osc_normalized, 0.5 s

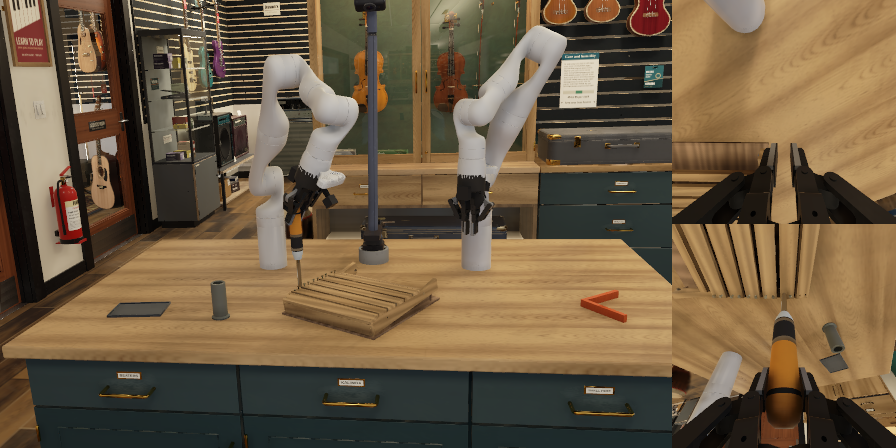R 442 -163 265, -26 -42 -87, 87 -50 -2, 31. L 296 294 195, 0 -1 -100, 50 87 -1, 14. Camera 2002 176 633, -96 -14 -24, -14 99 -4

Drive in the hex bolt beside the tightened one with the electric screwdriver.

[0.000, 0.000, 0.000, 0.000, 0.000, 0.000, 0.50, 0.000, 0.000, 0.000, 0.000, 0.000, 0.000, 0.67]
